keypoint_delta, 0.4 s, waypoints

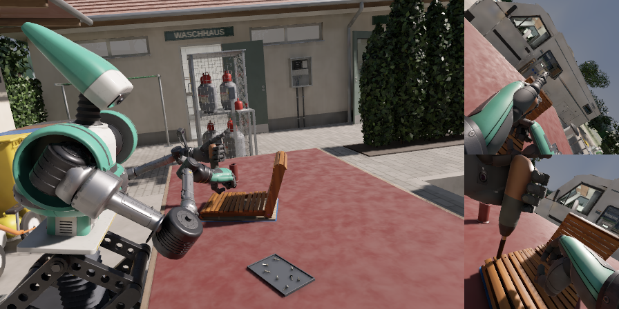R -56 403 1151, 19 89 40, 84 -36 40, 0, tips 18 36 106, 18 58 108, 6 43 74, -10 40 66, -21 39 59. L -79 254 1182, 41 -7 -91, -91 3 -41, 0, tips 67 -95 79, 22 -49 82, 5 -46 81, -11 -41 78, -29 -48 78. Base. Camera 481, -2 22 97, 100 9 0

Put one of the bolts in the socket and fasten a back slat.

R501499500503499502495502498t500501500i500500500m500500500r500500499l500500500 L502497502491498497499498500t497499500i500501496m500501496r500500496l500500499 B500500500
